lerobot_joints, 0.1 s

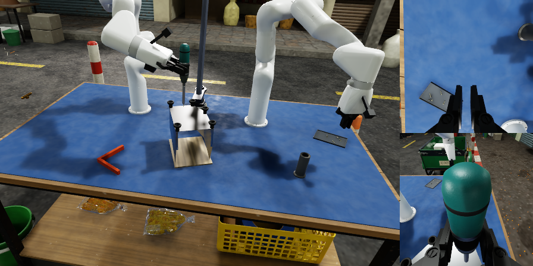R joints 38 -9 -19 120 74 64 -105, 472 1 408, 0 94 -35, 100 0 0, 34. L joints 95 6 -144 126 5 59 -36, 359 650 207, 1 -1 -100, 26 -97 1, 11. Camera 1356 195 705, -84 -11 -53, -15 99 4
{"right_j1.pos": 37.9, "right_j2.pos": -9.1, "right_j3.pos": -18.6, "right_j4.pos": 120.2, "right_j5.pos": 73.9, "right_j6.pos": 64.3, "right_j7.pos": -104.6, "right_grip.pos": 38, "left_j1.pos": 95.5, "left_j2.pos": 5.9, "left_j3.pos": -143.6, "left_j4.pos": 125.8, "left_j5.pos": 5.0, "left_j6.pos": 58.9, "left_j7.pos": -35.9, "left_grip.pos": 12}

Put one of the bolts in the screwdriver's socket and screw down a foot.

{"right_j1.pos": 40.0, "right_j2.pos": -6.2, "right_j3.pos": -15.8, "right_j4.pos": 118.4, "right_j5.pos": 77.1, "right_j6.pos": 60.1, "right_j7.pos": -104.8, "right_grip.pos": 27, "left_j1.pos": 93.5, "left_j2.pos": 6.1, "left_j3.pos": -145.0, "left_j4.pos": 128.1, "left_j5.pos": 4.9, "left_j6.pos": 56.6, "left_j7.pos": -21.8, "left_grip.pos": 12}
